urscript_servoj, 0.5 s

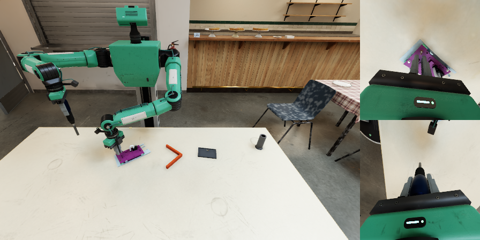R joints 97 54 -91 105 -83 93 -60, 568 -281 1059, -1 3 -100, 93 37 0, 37. L joints 69 6 -90 74 67 -86 136, 606 -49 804, 3 8 -100, -92 40 0, 8. Torso joints 649. Base. Camera 1297 309 1510, -83 0 -56, -1 100 1
servoj([1.7007, 0.9424, -1.5798, 1.8362, -1.4431, 1.6234, -1.0547]) # right
rq_move(169) # right
servoj([1.2121, 0.1014, -1.5655, 1.2831, 1.1708, -1.5008, 2.3705]) # left
rq_move(236) # left
set_torso([0.649])
set_base([0.000, 0.000, 0.0000])

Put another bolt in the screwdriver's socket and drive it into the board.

servoj([1.7019, 0.9427, -1.5786, 1.8362, -1.4413, 1.6246, -1.0549]) # right
rq_move(255) # right
servoj([1.1900, 0.0971, -1.5676, 1.2670, 1.1551, -1.4909, 2.4081]) # left
rq_move(234) # left
